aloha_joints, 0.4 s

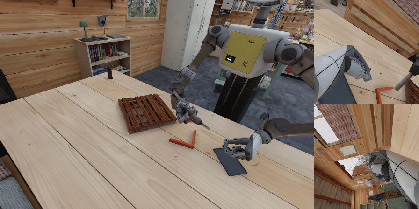R joints 47 -1 -25 65 130 -24 38, 724 225 316, -6 71 70, 83 43 -36, 0, tips 25 84 119, 25 83 97, 6 39 68, -12 34 64. L joints 6 66 -38 115 -1 -29 148, 602 327 123, 49 -74 -47, -74 -63 23, 0, tips 19 -44 122, 20 -56 123, 7 -48 69, -11 -46 62. Torso joints 729. Base. Camera 1104 475 605, -50 -65 -57, -83 55 9
[0.098, 1.146, -0.658, 2.010, -0.011, -0.512, 2.584, 0.00, 0.019, -0.044, 0.122, 0.020, -0.056, 0.123, 0.007, -0.048, 0.069, -0.011, -0.046, 0.062, 0.825, -0.019, -0.434, 1.132, 2.276, -0.411, 0.662, 0.00, 0.025, 0.084, 0.119, 0.025, 0.083, 0.097, 0.006, 0.039, 0.068, -0.012, 0.034, 0.064, 0.729, 0.000, 0.000, 0.000]

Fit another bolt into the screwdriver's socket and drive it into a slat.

[0.101, 1.145, -0.659, 2.014, -0.011, -0.518, 2.584, 0.00, 0.017, -0.050, 0.119, 0.020, -0.053, 0.121, 0.007, -0.048, 0.070, -0.011, -0.046, 0.062, 0.814, -0.017, -0.450, 1.143, 2.286, -0.401, 0.653, 0.00, 0.028, 0.096, 0.109, 0.025, 0.077, 0.096, 0.006, 0.041, 0.065, -0.012, 0.037, 0.061, 0.730, 0.000, 0.000, 0.000]
